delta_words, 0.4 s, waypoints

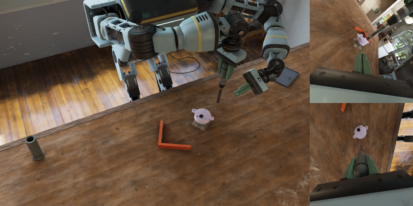R 274 706 848, 1 100 1, -59 0 81, 30. L 374 874 914, -83 31 -46, -55 -57 62, 2. Base. Camera 1727, 1 72 70, 100 -1 0

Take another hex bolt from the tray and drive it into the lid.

R up 1 close 30 L left 35 down 15 near 27 tipnear 25 cw 6 tipright 2 open 1 B500500500
